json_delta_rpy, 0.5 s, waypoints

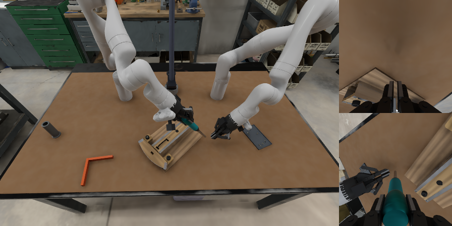R 461 51 237, -7 58 -82, -26 -80 -54, 34. L 449 217 89, 5 -48 -88, 100 7 2, 5. Camera 879 -33 772, -65 1 -76, 2 100 0

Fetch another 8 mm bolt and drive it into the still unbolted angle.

{"right": {"position": {"x": -100.1, "y": 11.3, "z": 46.7}, "rotation": {"roll": -23.5, "pitch": -2.5, "yaw": 0.8}, "grip": 0.00}, "left": {"position": {"x": 2.6, "y": 119.5, "z": 5.5}, "rotation": {"roll": 13.7, "pitch": -7.2, "yaw": -27.1}, "grip": 0.09}}
